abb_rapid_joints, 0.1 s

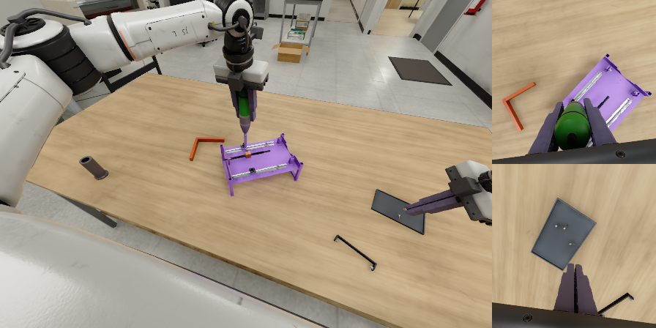R joints 72 65 -78 87 94 -77 103, 498 -361 85, 8 24 -97, -99 -10 -10, 2. L joints 100 31 -91 78 -91 86 -138, 595 174 228, 21 -3 -98, -9 -100 1, 36. Torso joints 338. Base. Head 18 50. Camera 143 24 543, 61 20 -76, 32 -95 0
T_ROB_R: MoveAbsJ [72.0,64.9,-77.5,87.0,94.1,-76.6,103.3], vmax, fine, tool0;
T_ROB_R: g_MoveTo 1.7;
T_ROB_L: MoveAbsJ [99.7,31.1,-91.1,77.6,-90.5,86.1,-138.2], vmax, fine, tool0;
T_ROB_L: g_MoveTo 36.4;
Set_torso [337.8];
Set_base [0.0,0.0,0.0];
Set_head [18.4,49.7];

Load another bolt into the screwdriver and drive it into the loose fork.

T_ROB_R: MoveAbsJ [68.6,67.4,-74.3,91.9,101.0,-71.6,100.5], vmax, fine, tool0;
T_ROB_R: g_MoveTo 0.0;
T_ROB_L: MoveAbsJ [99.5,31.1,-91.3,77.5,-90.7,86.0,-138.3], vmax, fine, tool0;
T_ROB_L: g_MoveTo 0.0;
